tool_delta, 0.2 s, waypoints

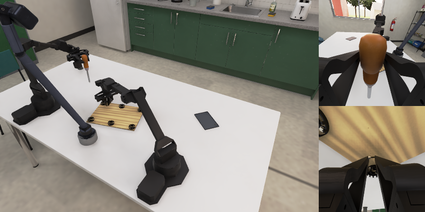R -344 843 1098, -18 97 17, -75 -2 -66, 11. L -476 608 1251, 73 15 -67, -67 -2 -74, 37. Camera 1633, 0 62 79, 100 0 0

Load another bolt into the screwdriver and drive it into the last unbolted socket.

R535495489501501500496 L501500500500500501496
